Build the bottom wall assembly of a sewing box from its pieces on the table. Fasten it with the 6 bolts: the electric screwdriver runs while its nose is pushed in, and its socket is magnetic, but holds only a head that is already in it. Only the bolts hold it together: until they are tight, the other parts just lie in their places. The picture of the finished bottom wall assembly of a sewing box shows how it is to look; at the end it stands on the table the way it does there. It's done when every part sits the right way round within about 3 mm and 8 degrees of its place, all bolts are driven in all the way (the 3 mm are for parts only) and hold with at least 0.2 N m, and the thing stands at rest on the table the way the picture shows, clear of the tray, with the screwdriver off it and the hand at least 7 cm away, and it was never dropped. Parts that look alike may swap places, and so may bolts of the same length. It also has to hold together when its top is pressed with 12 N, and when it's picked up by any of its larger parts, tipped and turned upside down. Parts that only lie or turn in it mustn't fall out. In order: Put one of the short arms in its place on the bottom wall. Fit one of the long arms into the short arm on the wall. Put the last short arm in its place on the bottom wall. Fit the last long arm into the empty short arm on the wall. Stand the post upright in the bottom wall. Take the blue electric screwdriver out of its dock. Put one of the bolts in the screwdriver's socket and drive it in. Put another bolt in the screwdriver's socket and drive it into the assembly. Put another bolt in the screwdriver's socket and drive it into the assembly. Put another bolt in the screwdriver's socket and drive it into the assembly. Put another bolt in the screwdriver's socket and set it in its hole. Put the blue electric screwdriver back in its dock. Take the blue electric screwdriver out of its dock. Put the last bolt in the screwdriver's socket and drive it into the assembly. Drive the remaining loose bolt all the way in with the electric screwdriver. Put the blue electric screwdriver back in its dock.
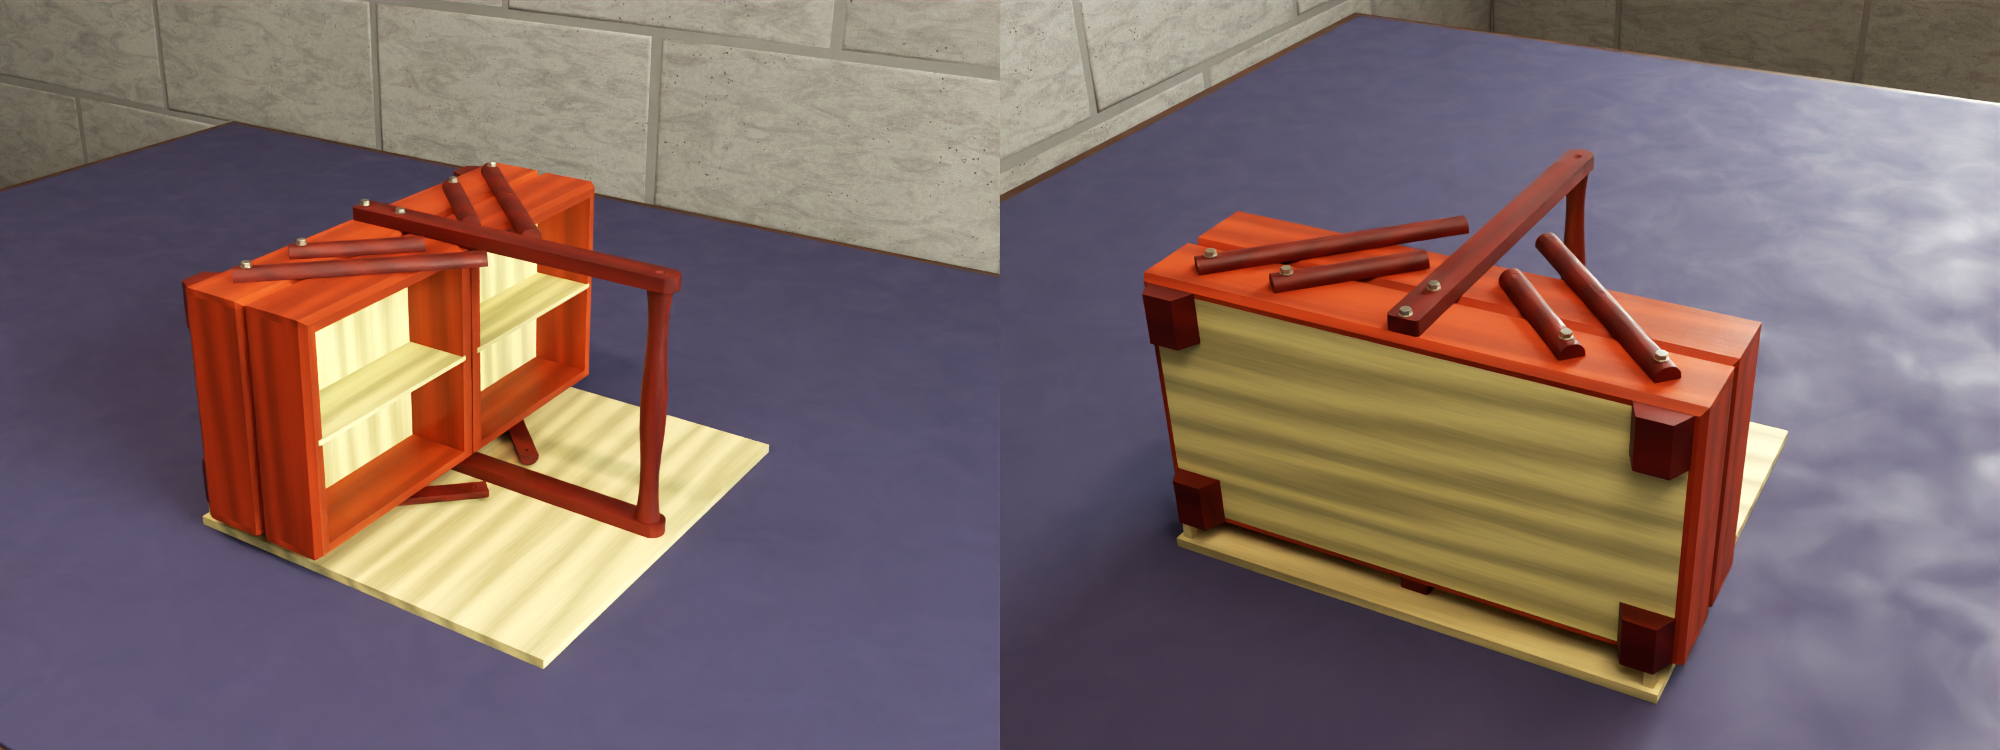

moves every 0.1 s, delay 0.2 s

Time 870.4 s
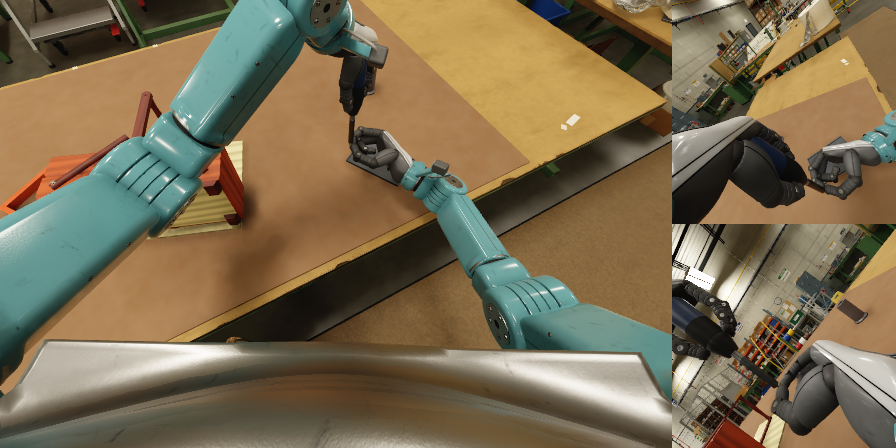C562 R504615357402484491491500600000t518541606i519553607m507545563e564602271 L507585359502600499456500410028t514481624i523439625m506439625e443574302

L500498500t501486497
hold
L500498500
hold
L500498500t501486498
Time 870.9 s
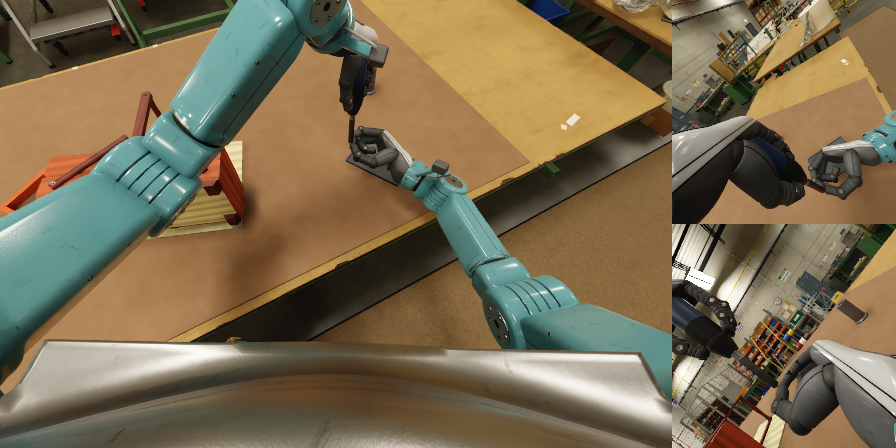C562 R504615357402484491491500600000t518541606i519553607m507545563e564602271 L507585359502600499456500410028t515481624i523439625m506439625e443573302

hold
hold
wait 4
Le506503497
hold
L500498499
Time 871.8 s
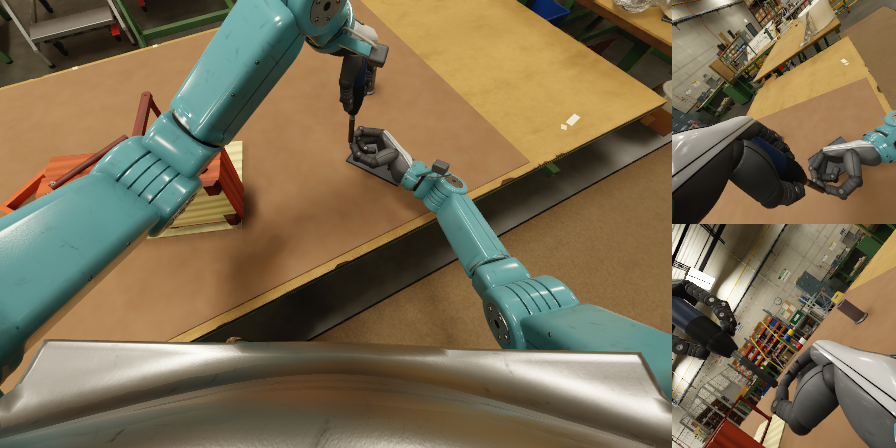C562 R504615357402484491491500600000t519541606i519553607m507545563e564602271 L507585359502600500456501410028t515482624i523439625m506439625e444574302

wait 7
Rt500506496
hold
hold
hold
hold
R500501500t500505497i501495497
Rt500502499i501498499
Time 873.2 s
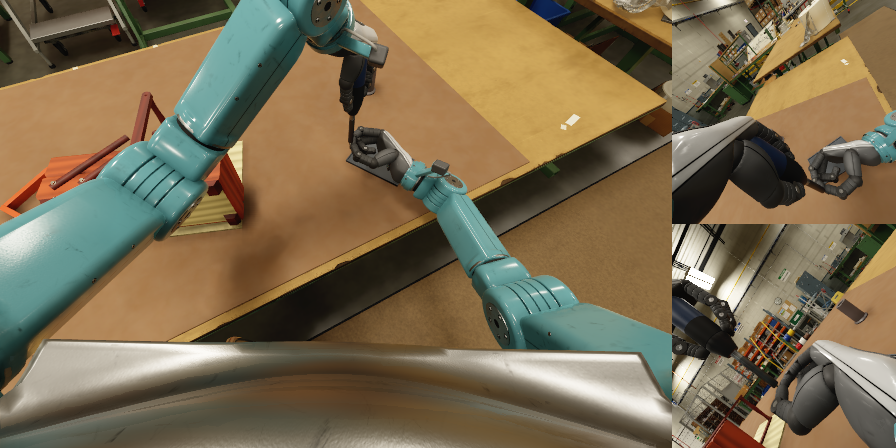C562 R504615357402484491491500600000t519541606i519553607m507545563e564601271 L507585359502600500456501410028t515482624i523439625m506439625e444575301

Rt500499500i500501500
hold
Rt500498500i499502500
Rt500496500i499504500m500500502
Rt499494500i499507500m500499506
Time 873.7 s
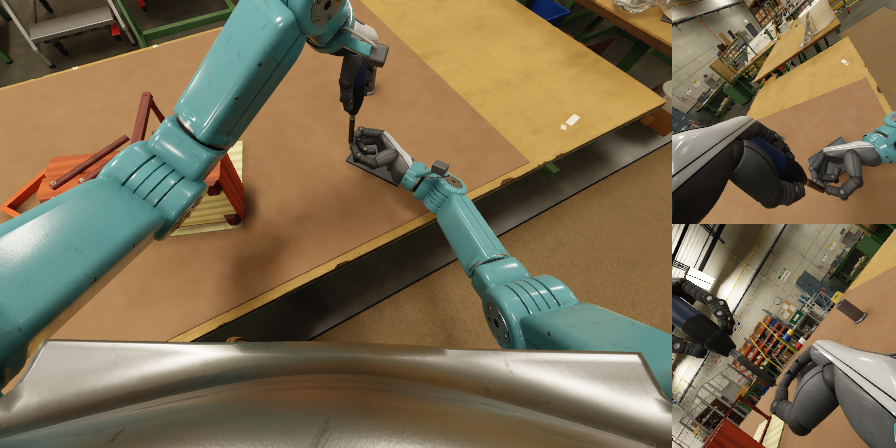C562 R504615357402484491491500600000t519540606i519554607m507545563e563601271 L507585359502600500456501410028t515482624i523439625m506439625e444575301

Rt499495500
Rm499500506
Rm499500506
L500499500
Rt500499500 L500498500
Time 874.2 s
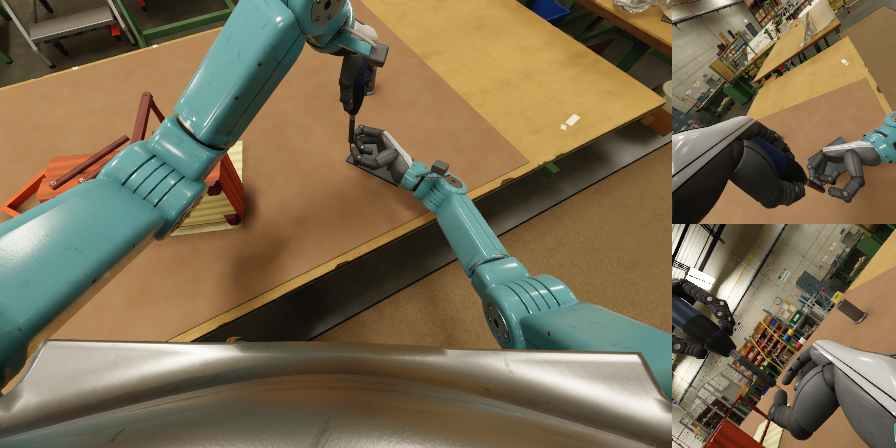C562 R504615357402484491491500600004t518534606i518561608m506544570e563601271 L507585359502600499456500410028t515482624i523439625m506439625e444574301

L500496500e497495503
Rm500500501 L500494500
L500492500e495491506
L500489500
L500488500e495488507
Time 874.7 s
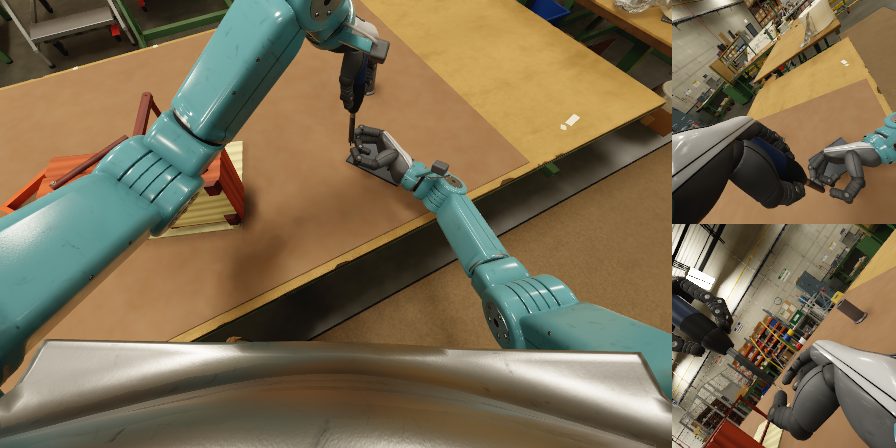C562 R504615358402484491491500600005t518533606i518562608m506543574e563601271 L507583359502600499456500410028t515482624i523439625m506439625e443572303

L500491500
hold
hold
hold
hold
hold
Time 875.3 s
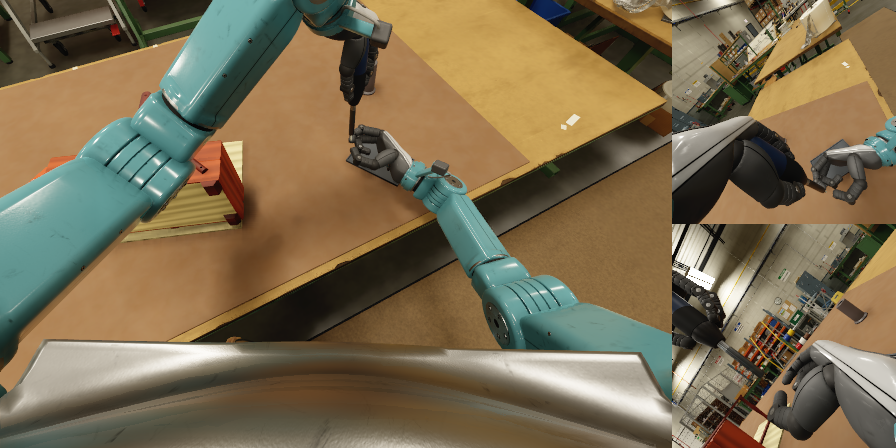C562 R504615357402484491491500600005t518533606i518562608m506543574e563601271 L507580359502600499456500410028t515482624i523439625m506439625e442569305

hold
hold
hold
hold
hold
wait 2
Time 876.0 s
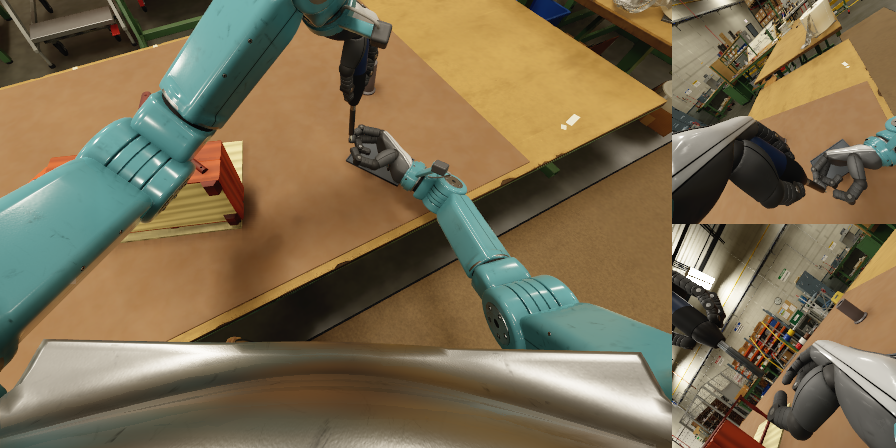C562 R504615357402484491491500600005t518533606i518562608m506543574e563601271 L507580359502600499456500410028t515482624i523439625m506439625e442569305

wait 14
Lm500508496
hold
hold
hold
hold
hold
hold
hold
hold
hold
hold
hold
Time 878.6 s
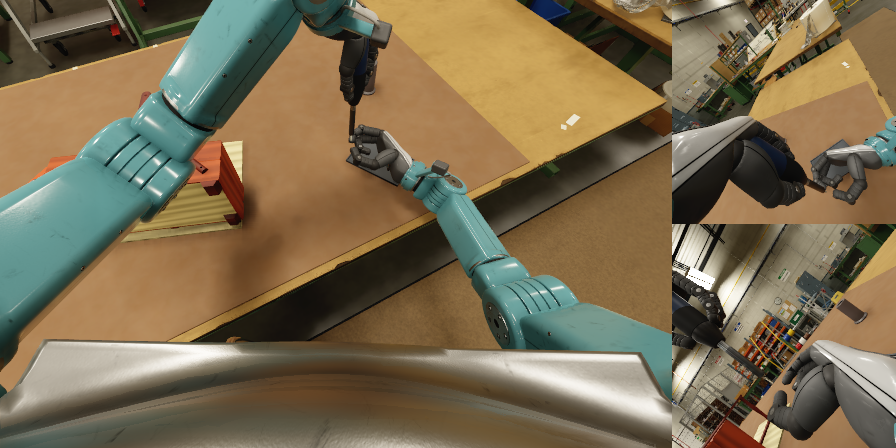C562 R504615357402484491491500600005t518533606i518562608m506543574e563601271 L507580359502600499456500410028t515482624i523439625m506439625e442569305

hold
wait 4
R501500500 L500498499t500486497
R504501499 L497491498500501500500e494492504
R510503498 L492482496500502500500e485483508
R520506495500499499500 L482473493500505500500e472475510
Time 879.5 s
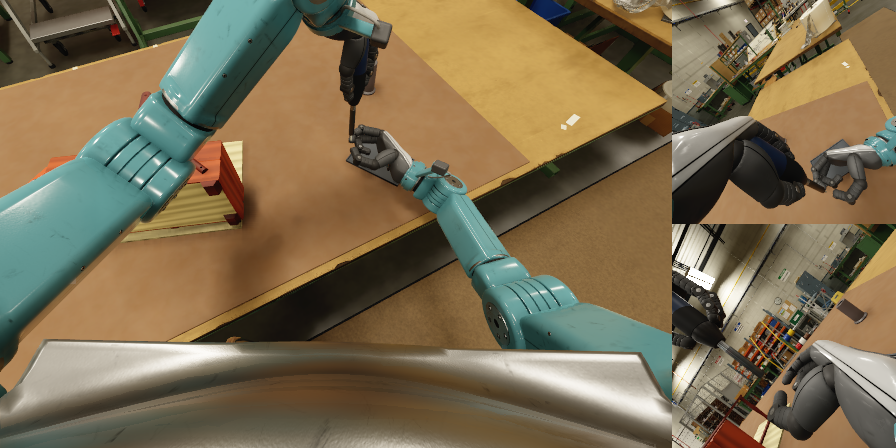C562 R504615357402484491491500600005t518533606i518562608m506543574e564601271 L507580359502600499456500410028t515482624i523439625m506439625e442569305

R528507493501499498500 L473469491499507500500e463471509
R530504493502498494500 L468474490499507501500
R527499494502497489500 L467483489499506501500
R524493495503496485500 L467492489499505500500i499506498
R522489495504495483500 L468497490500505500500
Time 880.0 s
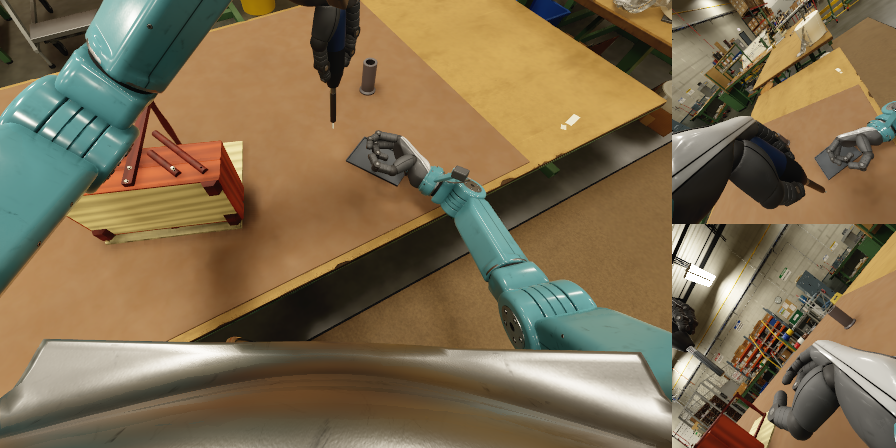C562 R515618355401488489489499599005t518533606i518562608m506543574e570602270 L497568356502600499448500414028t515482624i523439625m506439625e428559308

R520488495504495483500 L468500490500504500500
R520488495504495483500e535486500 L468500490499504500500e470502489
R521488495504495483500 L469500490499504500500
R521488495504495482500 L469499490500504500500
R520489495504495482500 L469499489500504501500
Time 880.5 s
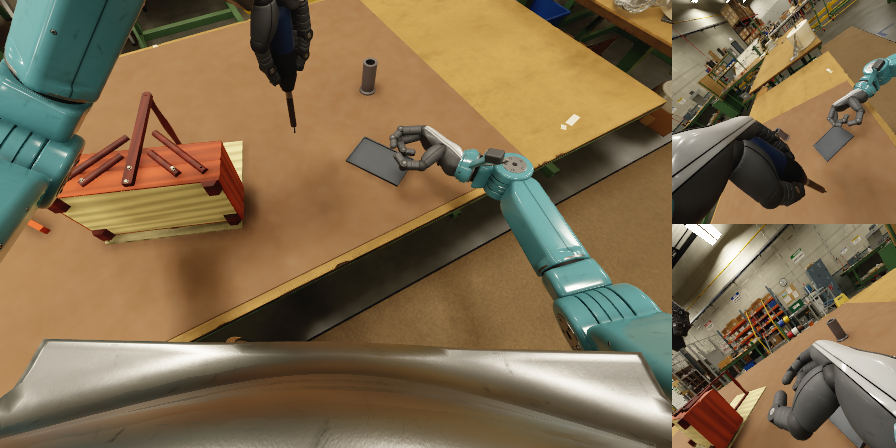C562 R526614352403518482481497598005t518533606i518562608m506543574e588597267 L480566350502600499441500419028t515482624i523439625m506439625e413561303

R520489496504495483500 L468499489499504501500
R520489495504495483500 L469499490499504500500
R520489495504495482500 L469499490500504500500
R519489494504495482500 L470499490500503500500
R519489494504494483500 L472500490499503500500
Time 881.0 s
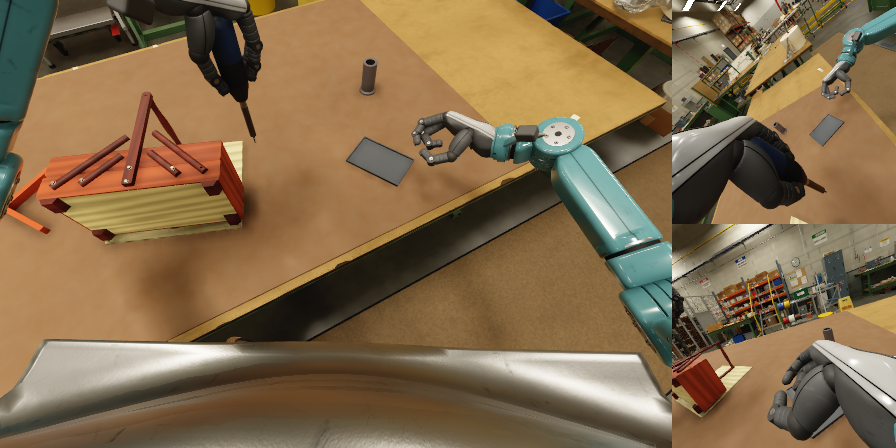C562 R538610350416549476471497596005t518533606i518562608m506543574e602588268 L463566344502600499435500424028t515482624i523439625m506439625e399562295

R519489495505494483500 L476501492499503500500
R520489495506494483500 L480502494500503501500
R519489495507494484500 L485502495500503501500
R518489495508494484500 L488503496
R518490494508494484500 L490504496499502500500
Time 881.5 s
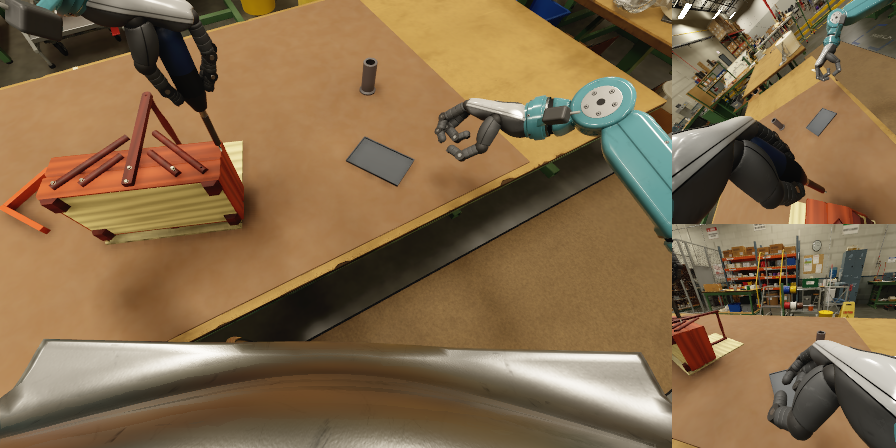C562 R549605347439575475461500592005t518533606i518562608m506543574e612578269 L450567340502600499431501428028t515482624i523439625m506439625e388562286

R518490493508494484500 L490505497499502500500
R518491493508494485500 L490504497500502500500
R518491493508494485500 L491503497500502500500
R517491494508494485500 L491503497500502500500
R516491494507494486500 L492504497500502500500
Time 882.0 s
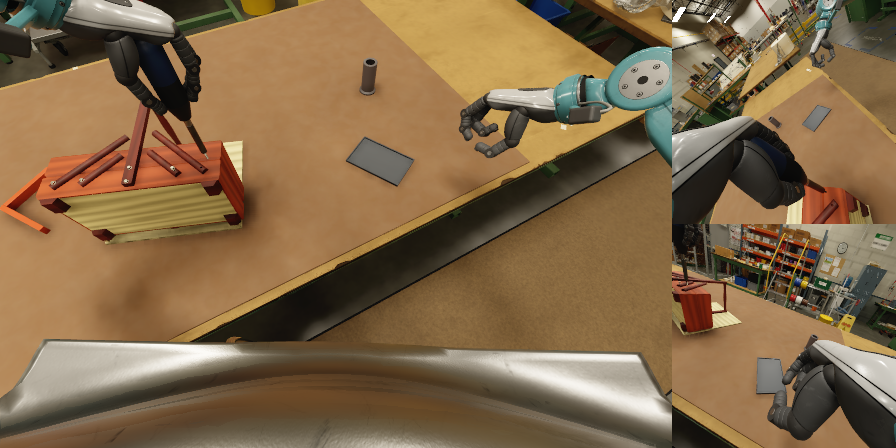C562 R560600344465592482452499588005t518533606i518562608m506543574e618570268 L444569338502600499428500430028t515482624i523439625m506439625e384563281

R512493496505496489500 L494503498
R508496497503497493500 L496501498
R504498499502498496500 L498500499
hold
R500500500
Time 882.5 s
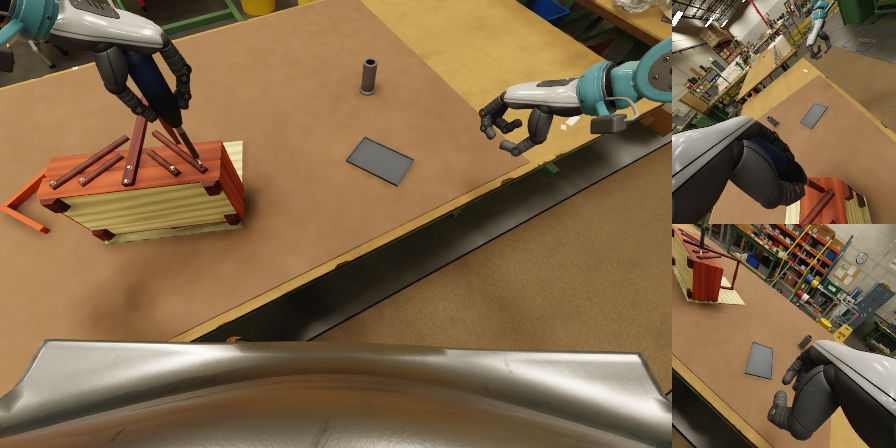C562 R568597342487599491444500583005t518533606i518562608m506543574e622564265 L440571337502600499427500432028t515482624i523439625m506439625e382563278

hold
Lt501486498
hold
hold
hold
hold
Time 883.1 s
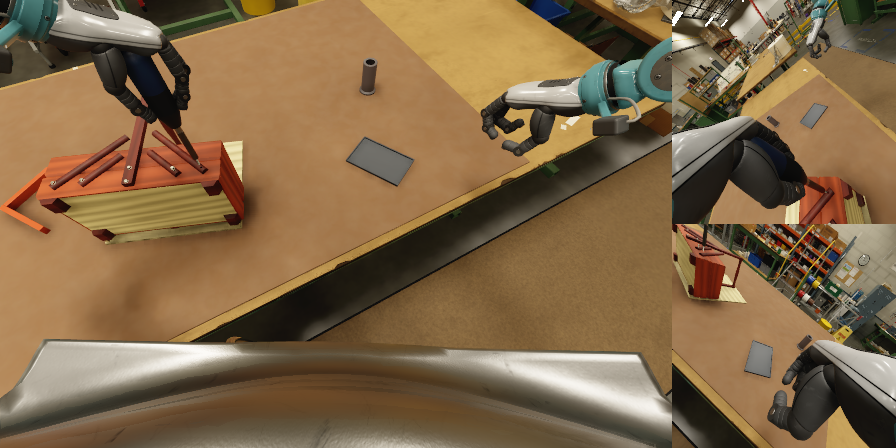C562 R568597342489599492443500582005t518533606i518562608m506543574e622564265 L440571336502600499427500432028t515482624i523439625m506439625e381563277

hold
hold
hold
hold
hold
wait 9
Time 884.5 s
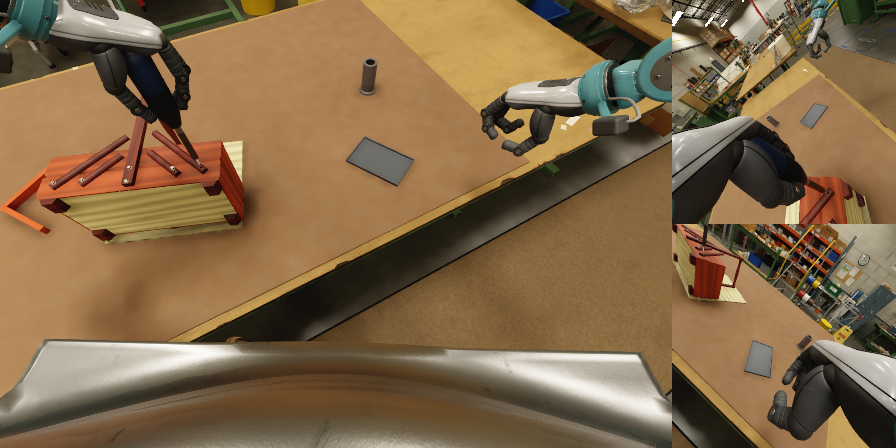C562 R568597342489599492443500582005t518533606i518562608m506543574e622564265 L440571336502600499427500432028t515482624i523439625m506439625e381563277

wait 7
Lt500485497
L500499501500501500500
L500499504500501499500
L500499505
hold
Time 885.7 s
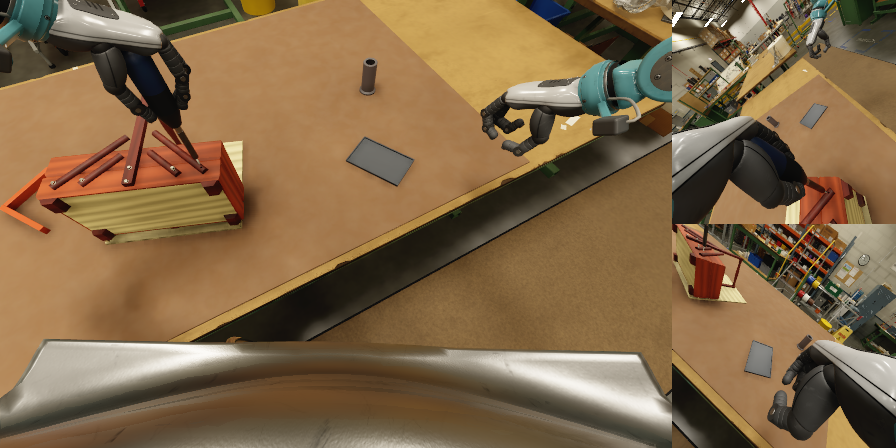C562 R568597342489599492443500582005t518533606i518562608m506543574e622564265 L440571337502600499426501433028t515481624i523439625m506439625e382563278

hold
L500499500
hold
hold
hold
hold
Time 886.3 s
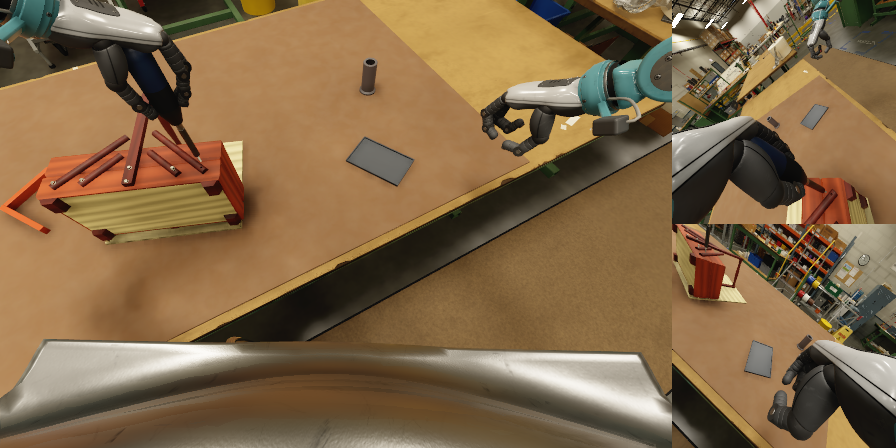C562 R568597342489599492443500582005t518533606i518562608m506543574e622564265 L440571338503600499426501433028t515481624i523439625m506439625e382563278

hold
hold
hold
hold
hold
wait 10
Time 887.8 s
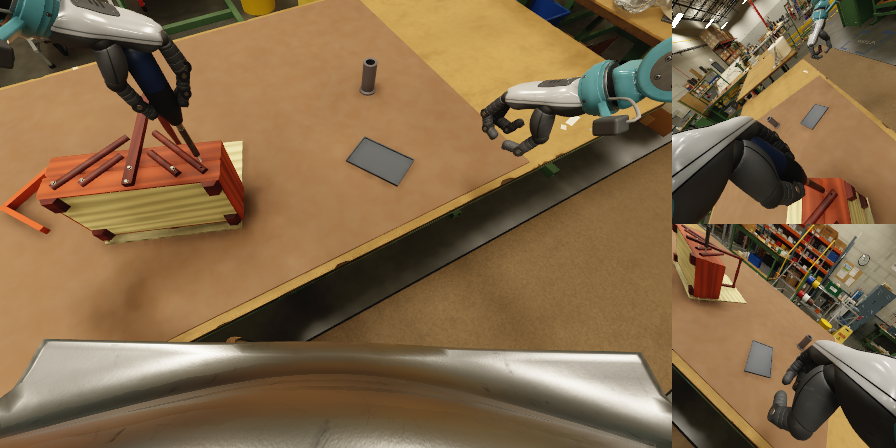C562 R568597342489599492443500582005t518533606i518562608m506543574e622564265 L440571338503600499426501433028t515481624i523439625m506439625e382563278

hold
Li500506498
hold
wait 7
L500501499
L500502497499500500500
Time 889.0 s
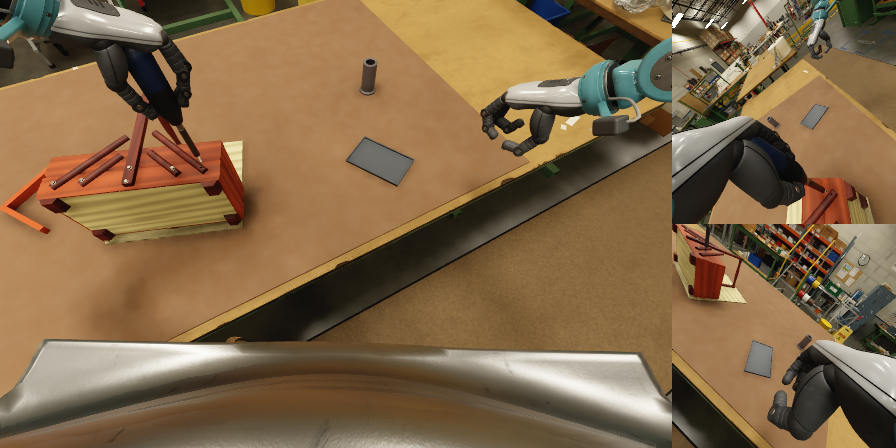C562 R568597342489599492443500582005t518533606i518562608m506543574e622564265 L440571338503600499426501433028t515481624i524439625m506439625e382563278

L499503496
L499504497
Lt501486497
L500501500
L500501500
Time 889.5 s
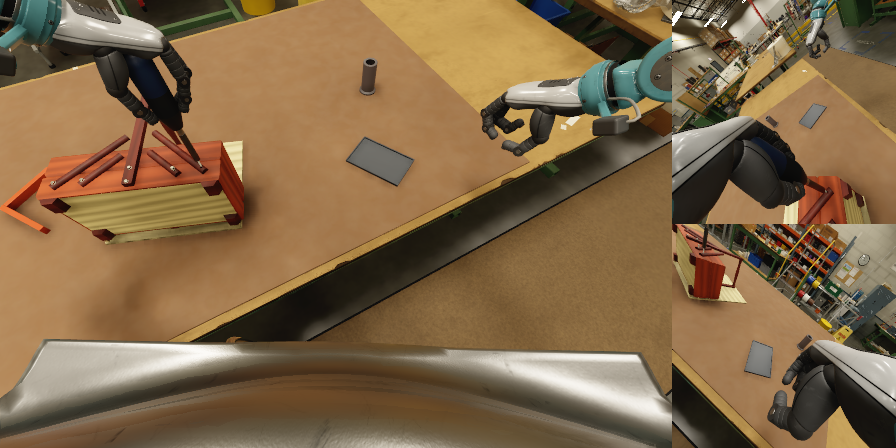C562 R568597342489599492443500582005t518533606i518562608m506543574e622564265 L440573337503600498426500433028t515481624i524439625m506439625e381564277

L500499500
hold
hold
hold
hold
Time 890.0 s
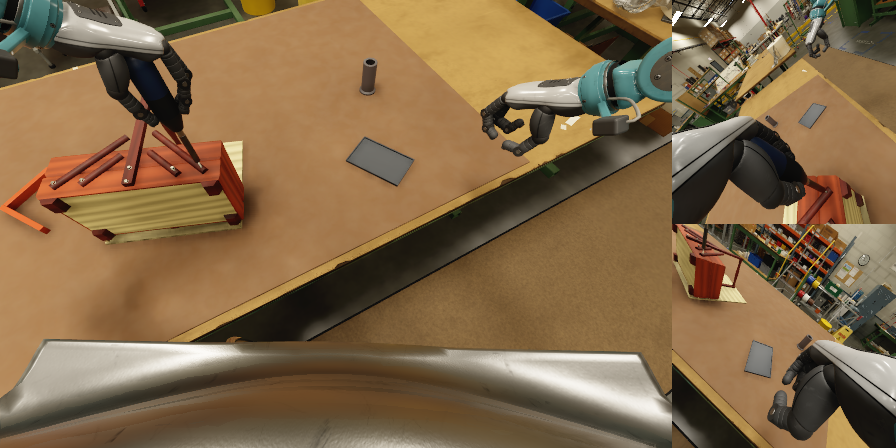C562 R568597342489599492443500582005t518533606i518562608m506543574e622564265 L440573337503600498426500433028t515482624i524439625m506439625e381564277

hold
hold
L500498500
L500497500
hold
hold
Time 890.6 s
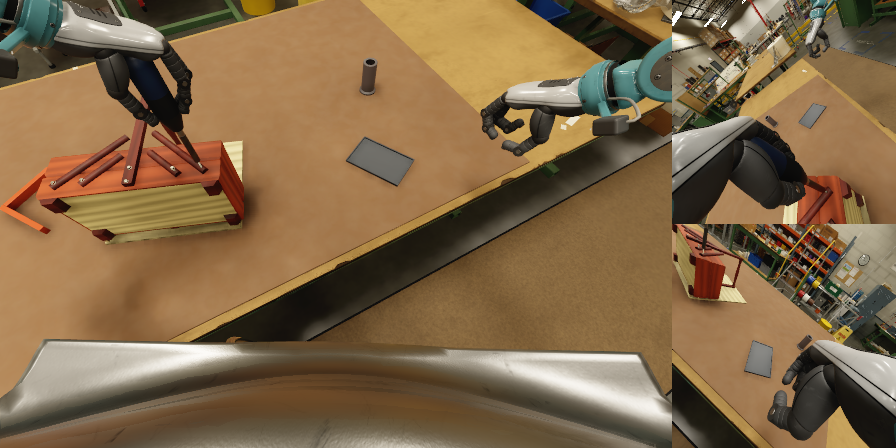C562 R568597342489599492443500582005t518533606i518562608m506543574e622564265 L440573337503600498426500433028t515482624i524439625m506439625e381564277

hold
hold
hold
hold
hold
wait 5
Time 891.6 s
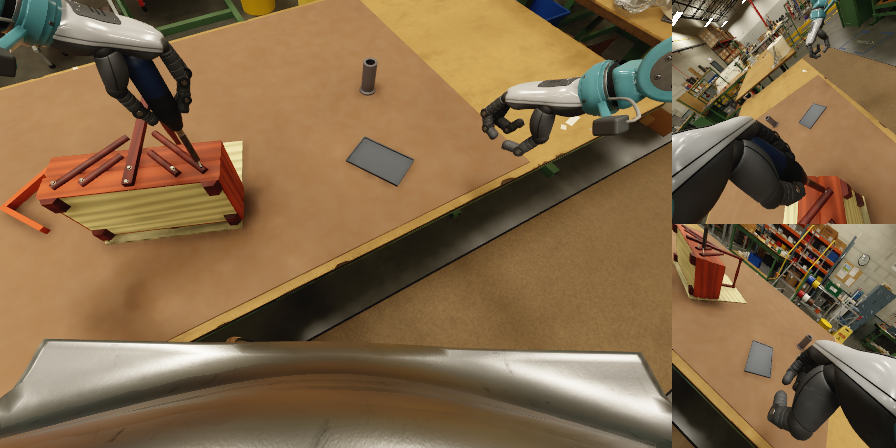C562 R568597342489599492443500582005t518533606i518562608m506543574e622564265 L440573337503600498426501433028t515482624i524439625m506439625e381564277

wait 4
L500499499
hold
L500501499
hold
hold
hold
L501500500
